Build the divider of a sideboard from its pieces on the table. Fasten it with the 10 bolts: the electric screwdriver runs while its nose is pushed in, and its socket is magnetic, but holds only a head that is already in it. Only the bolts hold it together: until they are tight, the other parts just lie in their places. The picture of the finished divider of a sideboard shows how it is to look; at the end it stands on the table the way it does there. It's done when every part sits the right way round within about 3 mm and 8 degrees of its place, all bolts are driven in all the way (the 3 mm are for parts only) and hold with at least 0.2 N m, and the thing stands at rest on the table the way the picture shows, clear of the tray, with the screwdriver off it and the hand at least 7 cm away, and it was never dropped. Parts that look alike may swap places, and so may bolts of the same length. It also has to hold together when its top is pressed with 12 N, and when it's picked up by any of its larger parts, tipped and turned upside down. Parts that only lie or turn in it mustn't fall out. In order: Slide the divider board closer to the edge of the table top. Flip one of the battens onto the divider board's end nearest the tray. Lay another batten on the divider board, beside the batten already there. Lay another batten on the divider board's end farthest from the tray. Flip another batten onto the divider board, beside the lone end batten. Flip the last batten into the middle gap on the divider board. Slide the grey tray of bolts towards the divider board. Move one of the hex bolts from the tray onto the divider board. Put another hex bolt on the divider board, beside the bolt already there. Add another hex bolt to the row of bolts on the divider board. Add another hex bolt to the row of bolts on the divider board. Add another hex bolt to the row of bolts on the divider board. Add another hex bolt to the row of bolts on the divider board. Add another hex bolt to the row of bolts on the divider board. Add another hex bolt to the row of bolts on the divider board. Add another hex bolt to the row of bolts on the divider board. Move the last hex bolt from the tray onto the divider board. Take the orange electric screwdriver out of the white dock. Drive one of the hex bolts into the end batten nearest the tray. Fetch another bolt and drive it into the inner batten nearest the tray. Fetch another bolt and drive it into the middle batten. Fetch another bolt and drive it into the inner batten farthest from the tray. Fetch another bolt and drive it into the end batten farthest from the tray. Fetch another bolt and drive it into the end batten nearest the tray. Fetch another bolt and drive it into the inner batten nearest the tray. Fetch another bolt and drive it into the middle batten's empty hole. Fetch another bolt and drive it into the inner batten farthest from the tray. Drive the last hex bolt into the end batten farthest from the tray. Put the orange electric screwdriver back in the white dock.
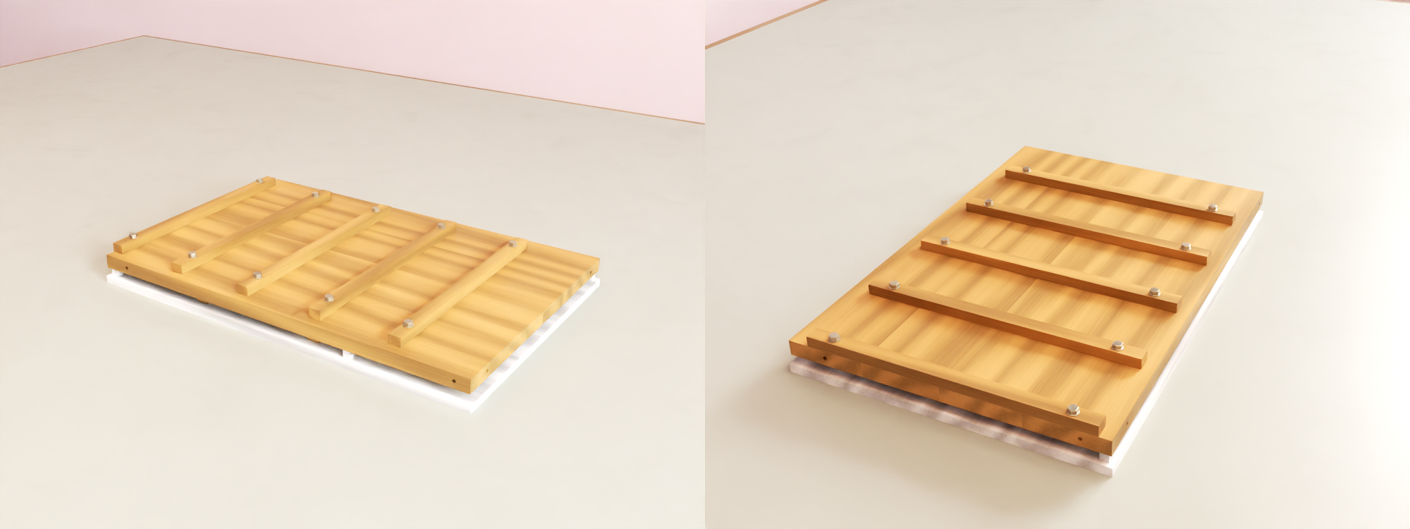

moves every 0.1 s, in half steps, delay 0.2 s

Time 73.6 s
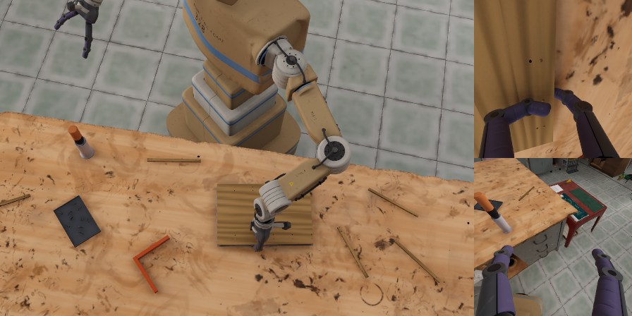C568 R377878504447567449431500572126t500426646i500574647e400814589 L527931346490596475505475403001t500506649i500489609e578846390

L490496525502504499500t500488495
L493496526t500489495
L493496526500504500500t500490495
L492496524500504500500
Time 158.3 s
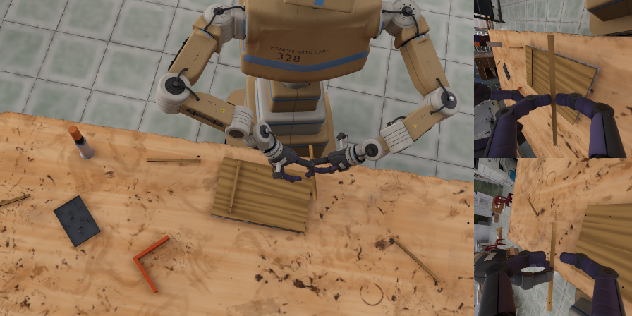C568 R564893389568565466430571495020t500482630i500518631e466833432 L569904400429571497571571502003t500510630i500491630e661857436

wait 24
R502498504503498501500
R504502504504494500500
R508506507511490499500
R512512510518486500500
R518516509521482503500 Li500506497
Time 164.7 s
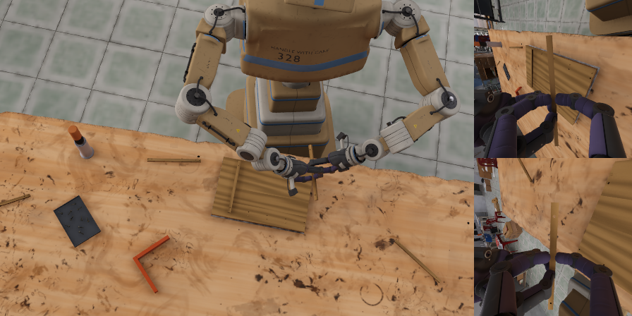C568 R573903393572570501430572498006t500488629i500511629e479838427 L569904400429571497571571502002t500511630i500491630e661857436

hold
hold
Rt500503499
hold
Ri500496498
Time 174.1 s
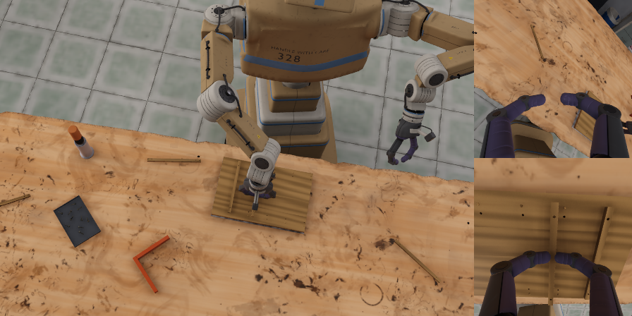C568 R528927386501600500402501519005t500488630i500510630e496832425 L634882396490575435417457464021t500519630i500481630e690819459

L526490503490524471500
L526490503490522471500e513496521
L526490503491522473500
L526490503493522472500
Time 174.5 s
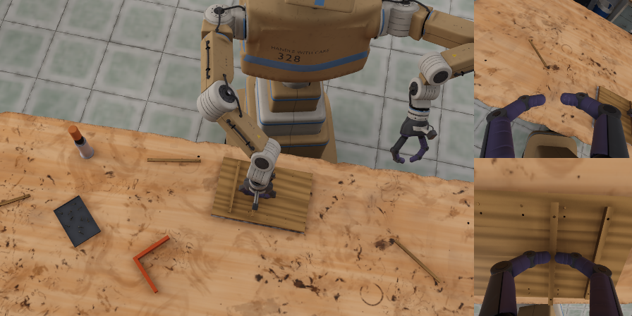C568 R528927386501600500402501519005t500488630i500510630e496832425 L640881396493572431405474482021t500519630i500481630e693821462

L524492503491520473500
L519492502493518477500
L514494502495514480500
L509494500495510487500
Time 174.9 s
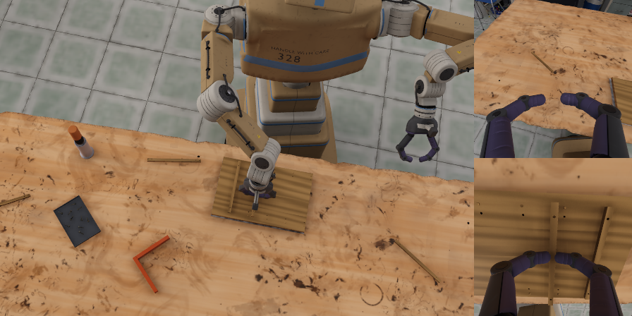C568 R528927386501600500402501519005t500488630i500510630e496832425 L646880396496568427400493499021t500519630i500481630e696821467

hold
Rt500503499 L498496501499502498500
hold
L499496503
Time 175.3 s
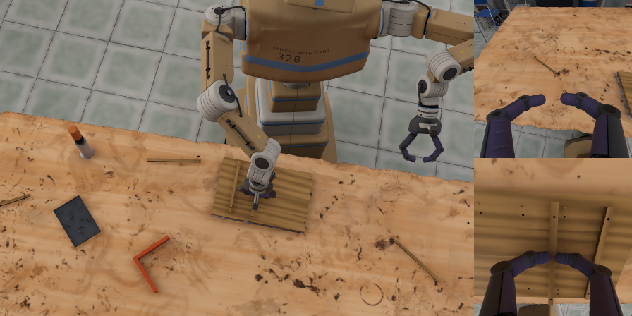C568 R528927386501600500402501519005t500488630i500510630e496832425 L648879396497567426400501505021t500519630i500481630e698823469

hold
hold
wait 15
R496498504
R493500504502500499500
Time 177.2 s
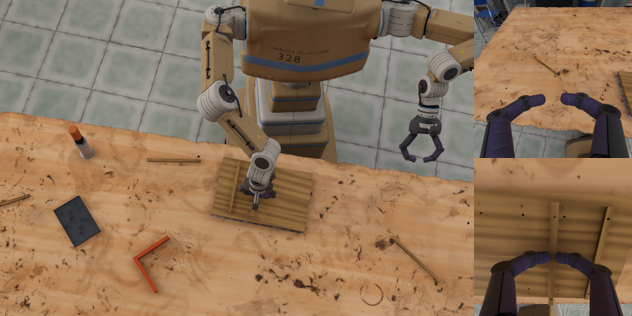C568 R528927386501600500402501519005t500489630i500510630e496832425 L648879396496567426400501505021t500519630i500481630e698823469

R488500504
R484500504502500499500
R483502506502500499500
R486506507502500499500
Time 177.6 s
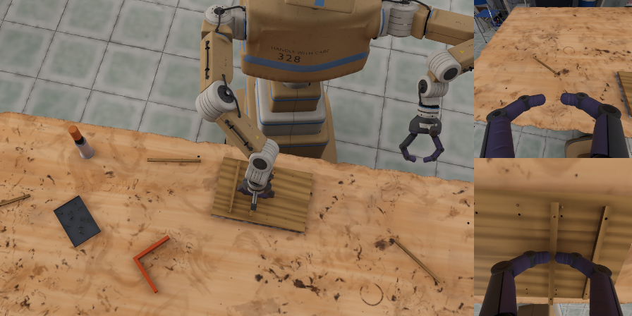C568 R526928386501600501402501519005t500489630i500510630e495832425 L648879396496567426400501505021t500519630i500481630e698823469

R489506505502500499500
R493506504
R496504504
R497502504
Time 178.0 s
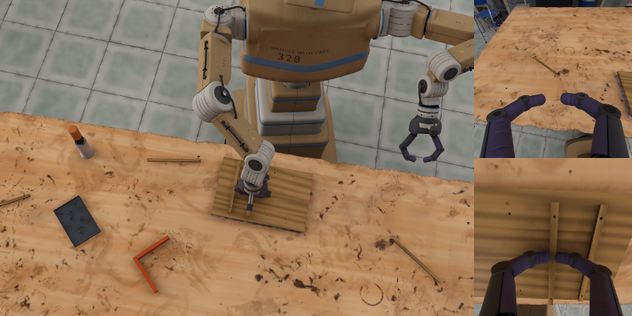C568 R524929387502600503402501519005t500489630i500510630e493833425 L648879396496567426400501505021t500519630i500481630e698823469

R499500503
hold
hold
hold
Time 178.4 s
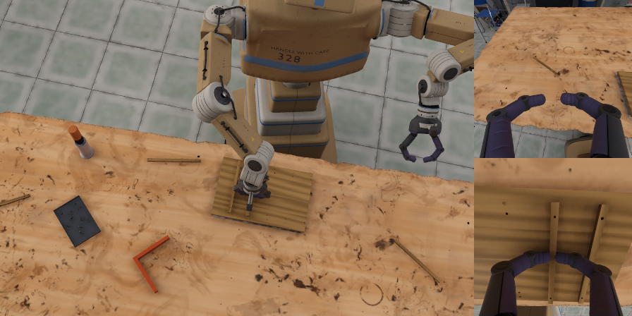C568 R524930387502600503402501519005t500489630i500510630e493833425 L648879396496567426400501505021t500519630i500481630e698823469

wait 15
R501498502
hold
hold
hold
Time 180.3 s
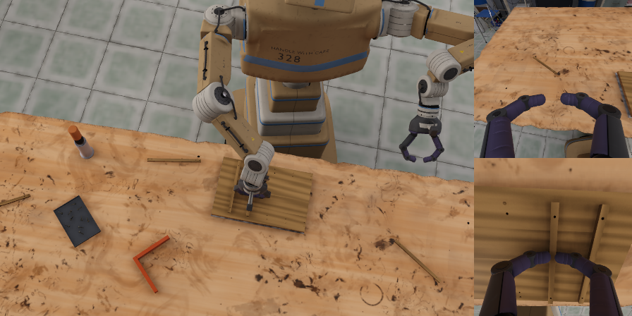C568 R524930387502600503402501519005t500489630i500510630e493834425 L648879396496567426400501505021t500519630i500481630e698823469

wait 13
Rt500502499i500497498
Rt500501500i500499500
Rt500499500i500501500
Rt500497500i500503500
hold
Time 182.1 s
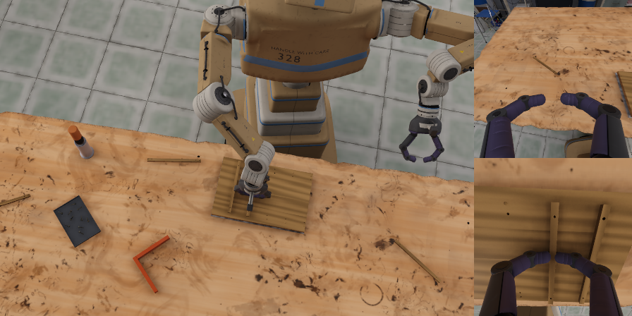C568 R524930387502600503402501519005t500489630i500510630e494834425 L648879396496567426400501505021t500519630i500481630e698823469

hold
Rt500497500i500504500
hold
hold
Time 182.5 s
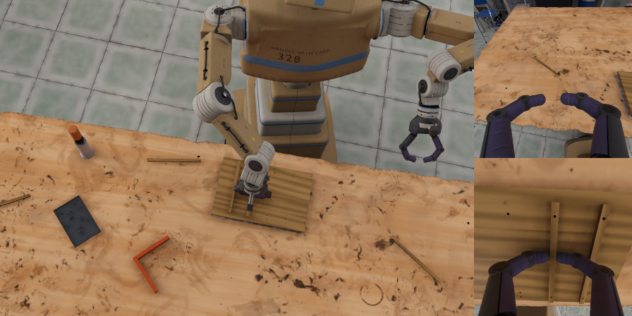C568 R524930387502600503402501519011t500486630i500513630e494834425 L648879396496567426400501505021t500519630i500481630e698823469

Rt500499500
hold
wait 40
L502500504500496500500
R496496502 L508504507499492503500e499496498
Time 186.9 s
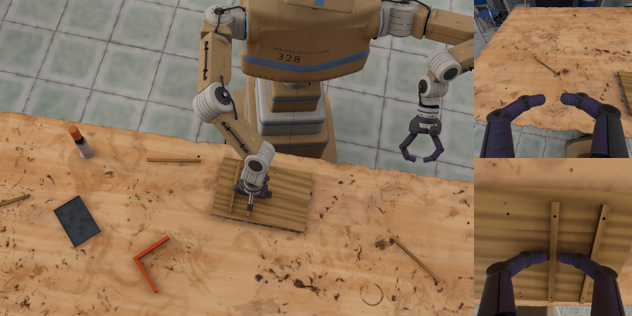C568 R524930387502600503402501519016t500483630i500516630e494834425 L648879396496567426400501505021t500519630i500481630e698823469

R496494502e502506499 L519512511500486504500
R499494503 L531518513500480509500
R499494503 L543526514501474511500
R501490502 L547528514501470511500
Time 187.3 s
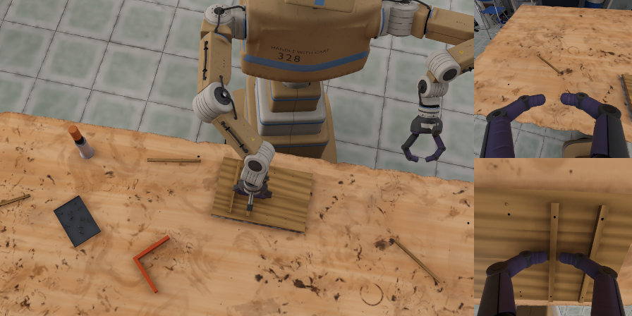C568 R524930387502600503402501519016t500483630i500516630e493833425 L651882397500567426400498498021t500519630i500481630e699823470

R499492503 L547532514499468512500
R497494504 L547532514499468512500
R497494504 L548534516499466512500
R497492504 L548536516500466513500e506512504
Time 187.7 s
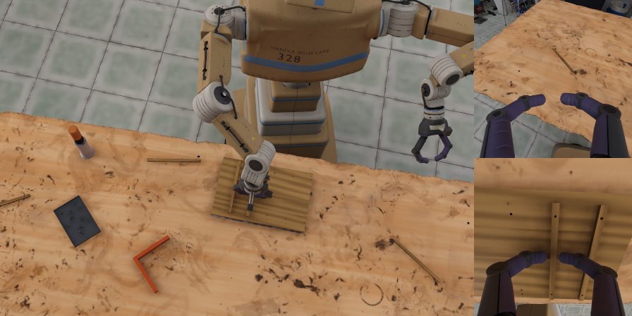C568 R524929387502600503402501519016t500483630i500516630e493833425 L663889399511568427404489476021t500519630i500481630e701828472

R496492502 L548536516502468513500
R499492503 L546532515501468511500
R499492503 L547532517499468512500
R498490501 L547530519499468512500
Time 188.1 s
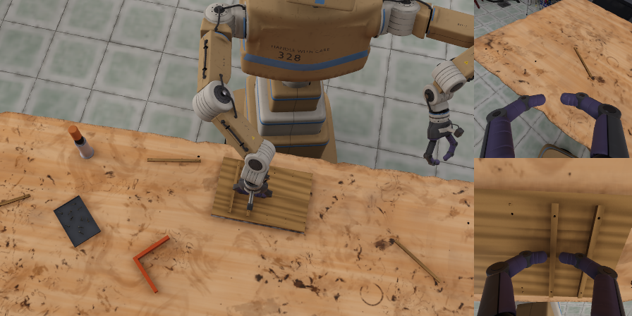C568 R524927387502600503402501519016t500483630i500516630e493832425 L674897402521570432414480453021t500519630i500481630e703831475

R497488504 L546530519501468511500
R497486504 L544530520501468511500
R497486504 L546532519499468512500
R499486503 L549534518500468513500
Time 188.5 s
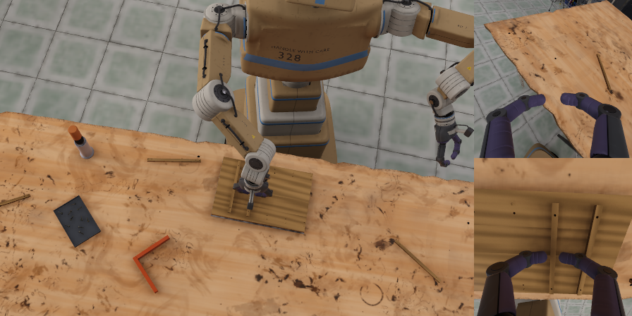C568 R524926387502600503402501519016t500483630i500516630e493831425 L685905406531572438430473434021t500519630i500481630e705835477

R499486503 L550532515500468513500
R497486504 L550530515499468512500
R495486503 L550532515499468512500
R496486502 L550532515499468512500
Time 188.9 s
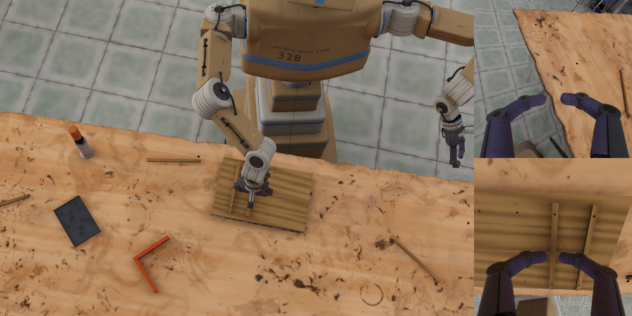C568 R524923387502600503402501519016t500483630i500516630e493829426 L697913409538576446451467419021t500519630i500481630e707839481

R499486503 L546528515501472511500
R500488504 L539524516500476509500
R497490504 L528518511499482507500
R496494502 L513510504500488504500
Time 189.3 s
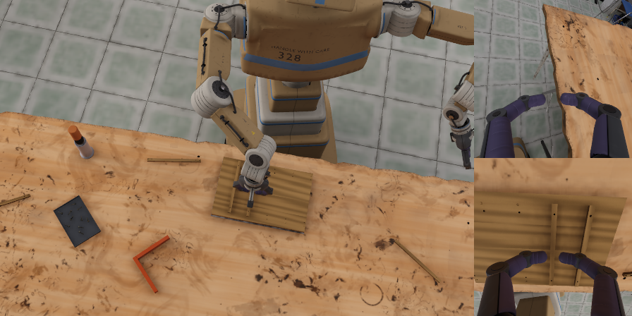C568 R524920387502600503402501519016t500483630i500516630e492828426 L708920412542579456474464410021t500519630i500481630e708841484

hold
L499496503
L499496503
hold
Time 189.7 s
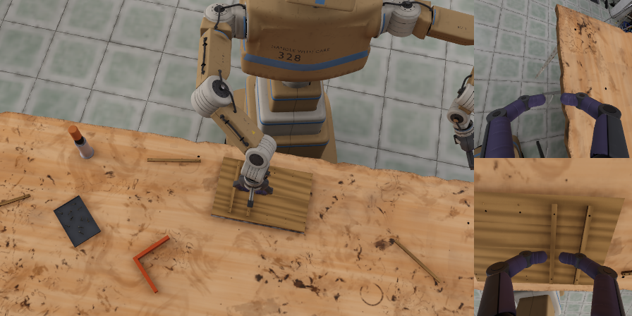C568 R524920387502600503402501519016t500483630i500516630e492827426 L711923413543580459482463409021t500519630i500481630e708842484

hold
B500501499
B500503492
B500508480
B501514467
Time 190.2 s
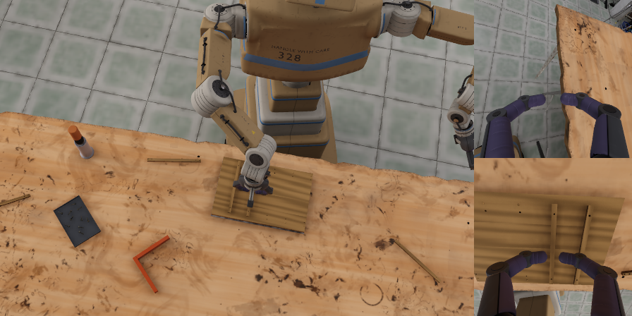C568 R524920387502600503402501519016t500483630i500516630e492827426 L711923413543580459482463409021t500519630i500481630e708842484

B501520455
B502524444
B502527437
B502530431
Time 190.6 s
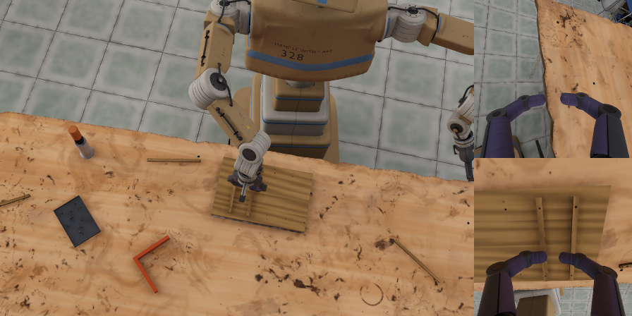C568 R519920391502600503404501529016t500483630i500516630e491827433 L707923400539580455473463411021t500519630i500481630e711842471

B503531427
B503531426
B502531426
B502530430
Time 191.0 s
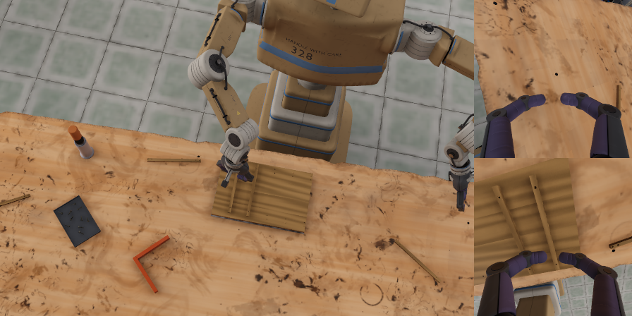C568 R509920403503600502412501547016t500483630i500516630e490827449 L695923373529580448456463418021t500519630i500481630e713842441

B502527437
B502523447
B501518457
B501513469
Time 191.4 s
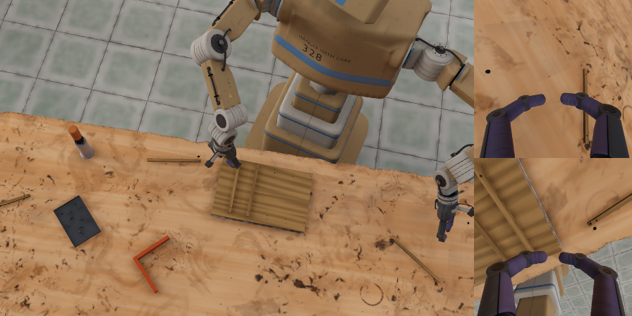C568 R501920416503600502424501565016t500483630i500516630e492827466 L677923348517580443439463429021t500519630i500481630e708842411

B501507483
hold
hold
hold
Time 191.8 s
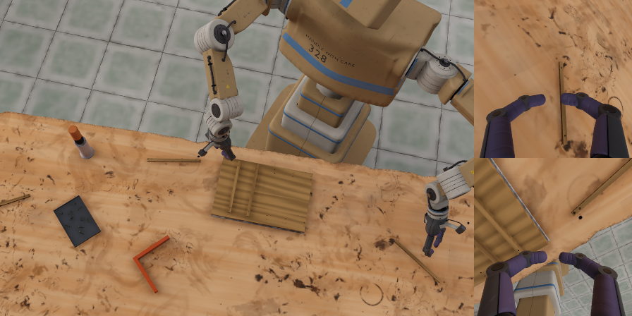C568 R498920423503600501431501572016t500483630i500516630e494827473 L666923338512580442433463436021t500519630i500481630e704842397

hold
hold
hold
hold
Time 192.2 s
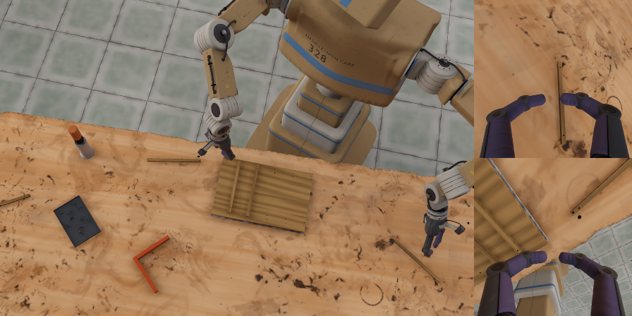C568 R498920423503600501431501572016t500483630i500516630e494827473 L666923337512580442433463436021t500519630i500481630e704842397

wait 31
Li500501500
L496498500503500496500t500497499i500504499
L492502497505500493500
L486506494511500490500t500496498i500505498
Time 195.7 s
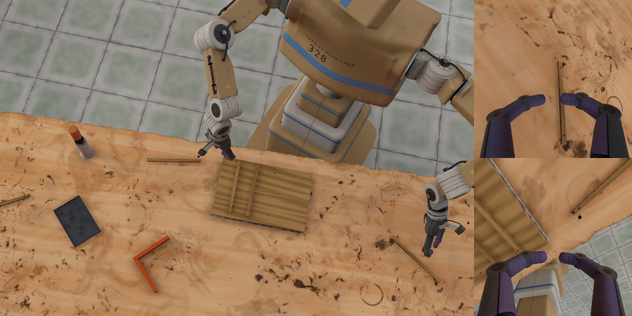C568 R498920423503600501431501572016t500483630i500516630e494827473 L666923338512580442433463436021t500519630i500482630e704842397

L482510491517500485500t500501501i500499501
L478512488520500478500t500502501
L475512486521500476500
L477512485519500479500
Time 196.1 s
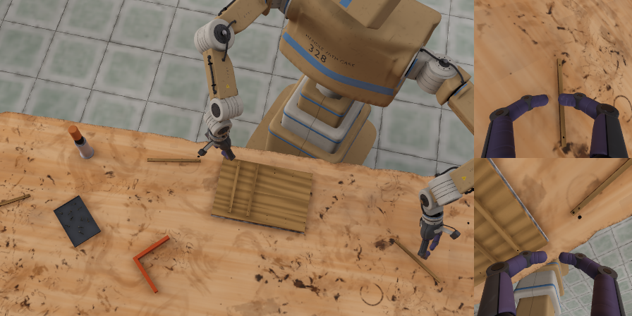C568 R498920423503600501431501572016t500483630i500516630e494827473 L664925336518584448430474433013t500516629i500486629e695841391

L478514488516500483500
L484518495513500487500
L490520498507500492500
L496518500503500496500
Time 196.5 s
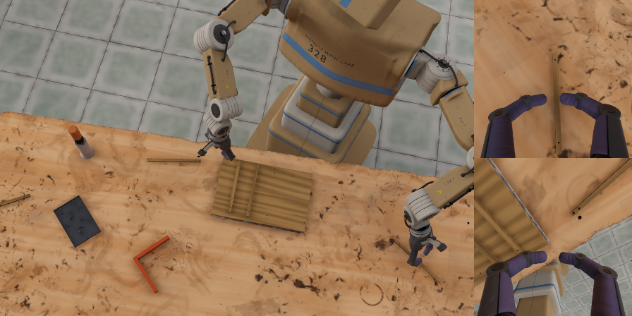C568 R498920423503600501431501572016t500483630i500516630e494827473 L659929333531587461428495431018t500518630i500483630e677841383

L499514503
L499508503
L499502503
L499498503
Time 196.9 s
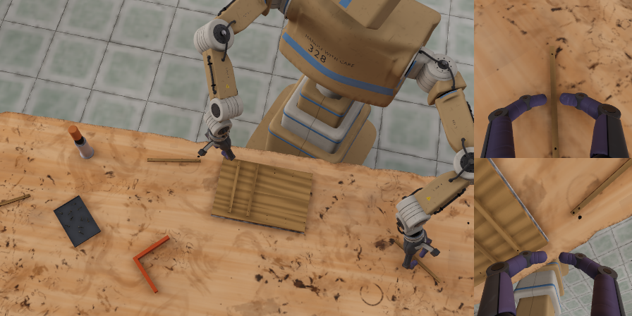C568 R498920423503600501431501572016t500483630i500516630e494827473 L658934332535587464428501431018t500518630i500483630e671843382

hold
L499496503
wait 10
L499498503
hold
L499498503
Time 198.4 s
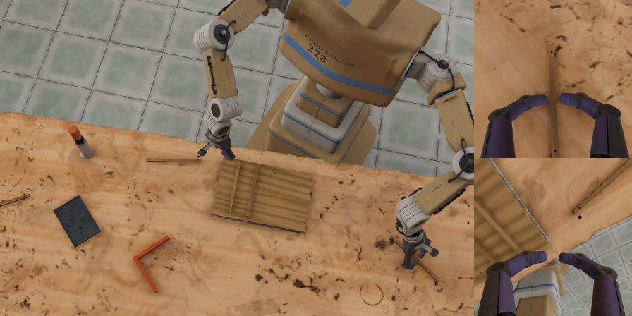C568 R498920423503600501431501572016t500483630i500516630e494827473 L658935332535587464427500431018t500518630i500483630e671844382

L499498503
hold
L500498504
hold
hold
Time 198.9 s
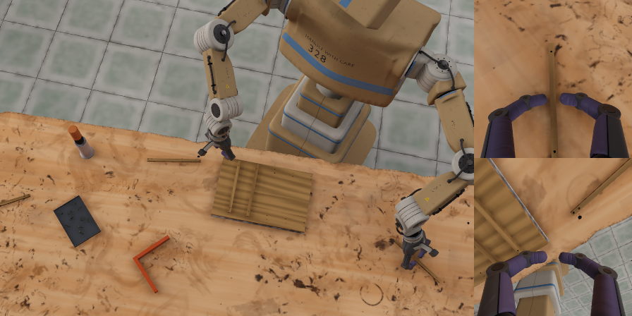C568 R498920423503600501431501572016t500483630i500516630e494827473 L658936332535587464427501431018t500518630i500483630e671844382

hold
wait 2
Le500516500
hold
hold
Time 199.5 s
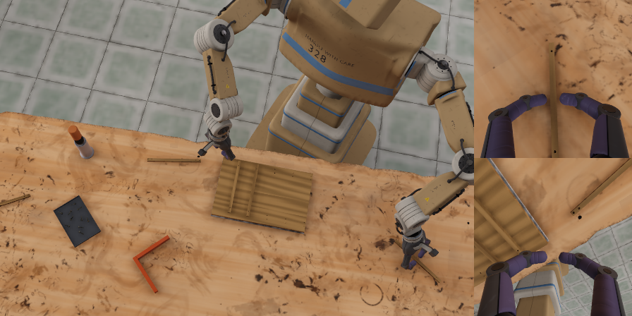C568 R498920423503600501431501572016t500483630i500516630e494827473 L658936332535587464427500431018t500518630i500483630e671844382

L498496501
L499498503
hold
L499498503
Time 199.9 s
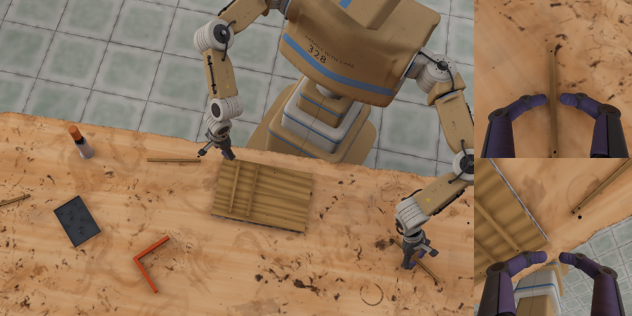C568 R498920423503600501431501572016t500483630i500516630e494827473 L658936332535587464428501431018t500518630i500483630e672846382

L499500503
hold
hold
hold
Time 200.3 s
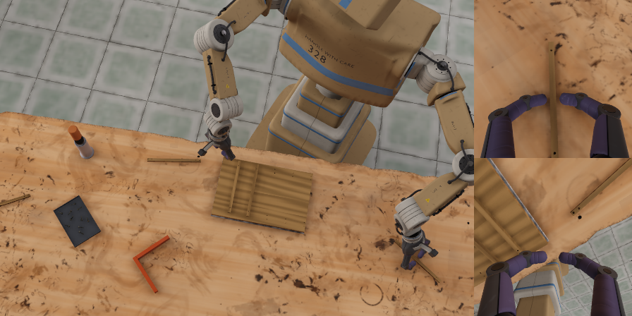C568 R498920423503600501431501572016t500483630i500516630e494827473 L658936332535587464428501431018t500518630i500483630e671846382

hold
hold
hold
Le501516502
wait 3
L499498503
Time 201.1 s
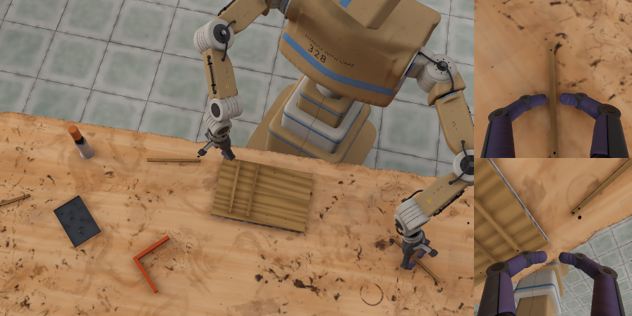C568 R498920423503600501431501572016t500483630i500516630e494827473 L658936332535587464427501431018t500518630i500483630e672848382

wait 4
Lt500500501
hold
hold
Lt500500501
hold
hold
Le501516502
Lt500499500i500501500
Lt500498498i500504498
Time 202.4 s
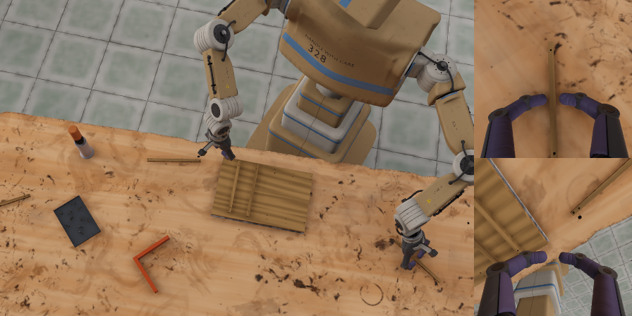C568 R498920423503600501431501572016t500483630i500516630e494827473 L658937332534587464427500431017t500517630i500483630e672848382

Lt500497498i500506497
Lt500497499i500505498
hold
Lt500498500i500502500
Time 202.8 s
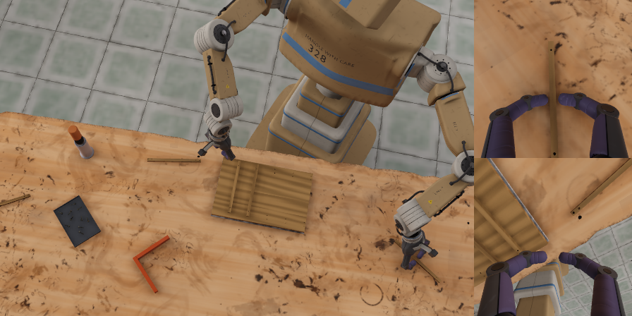C568 R498920423503600501431501572016t500483630i500516630e494827473 L658937332534587464427500431012t500515629i500486629e673850383

hold
Lt500498500i500502500
L499498503t500498500i500503500
Lt500498500
Lt500498499i500503499
Lt500497499i500503499
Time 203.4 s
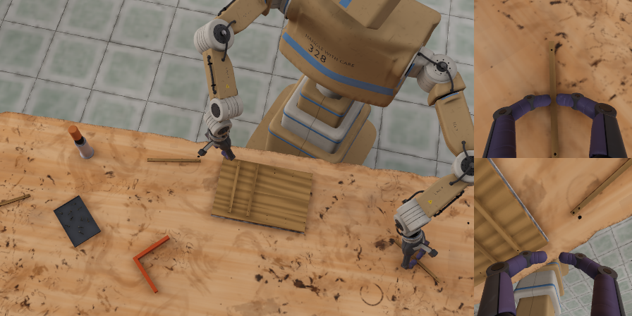C568 R498920423503600501431501572016t500483630i500516630e494827473 L658937332535587464427500431006t500512629i500490628e673850383

Li500504499
hold
Lt500498500
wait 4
Li500504498e502522504
hold
hold
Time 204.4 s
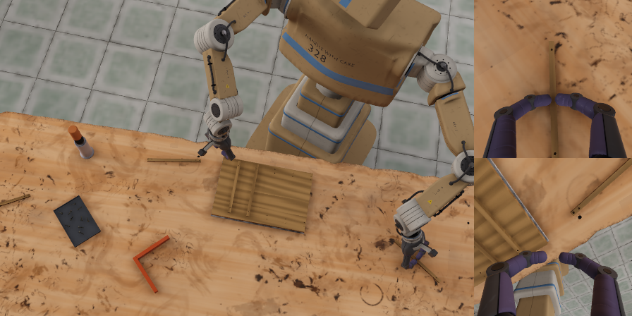C568 R498920423503600501431501572016t500483630i500516630e494827473 L657937332535587464427500431004t500511629i500490629e673850383

L502498504t500497499i500505498
hold
L502494504
L503488505e496490497
L501478506
L496466509500502500500
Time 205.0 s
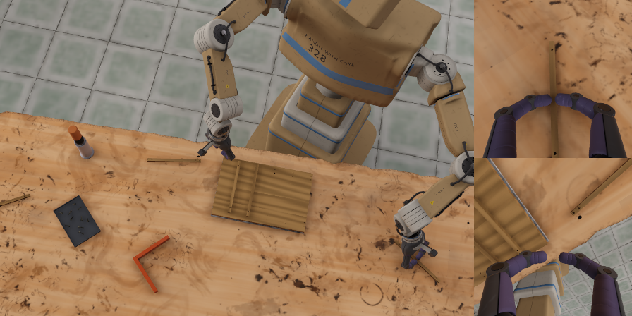C568 R498920423503600501431501572016t500483630i500516630e494827473 L658937332535587464427500431004t500511629i500490629e674853383

L488456511500506500500e494468496
L473456518500510500500e483454493
L452464529500516500500e474456493
L435470540501524497500e463460494
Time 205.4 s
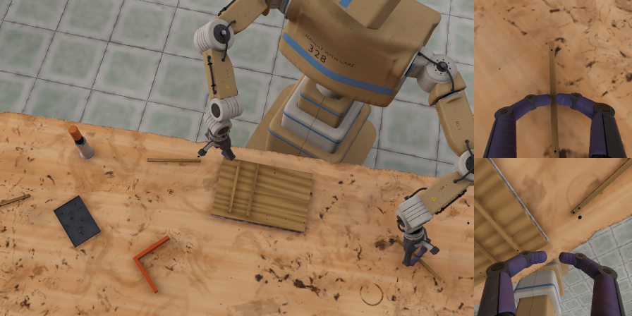C568 R498920423503600501431501572016t500483630i500516630e494827473 L657931333533587463426500433004t500511630i500490630e675848383

Re504502496 L420476545500530500500e452456493
L415484550500532500500e441456494
L417484549502532499500e436456498
L415478550502532499500e434454502
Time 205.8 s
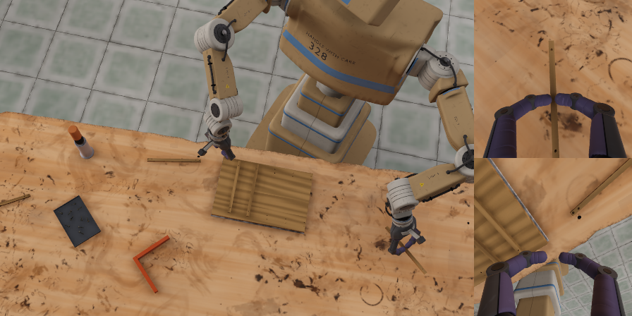C568 R498920423503600501431501572016t500483630i500516630e494826473 L643924341527587458415500447004t500511630i500490629e668837381

L417480553500532500500e432458507
L417482553500532500500
L418486550502532499500
L416486547503532501500
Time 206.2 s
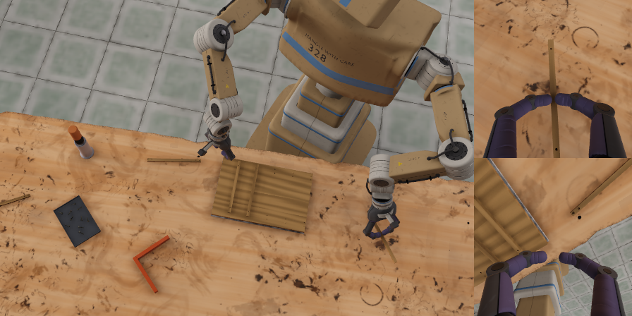C568 R498920423503600501431501572016t500483630i500516630e494827473 L624921351516586452405500469003t500511630i500491629e654828382

L418486550501532502500e442488514
L416484551500532500500e435476522
L415484550500532500500e435474526
L419486548501530502500
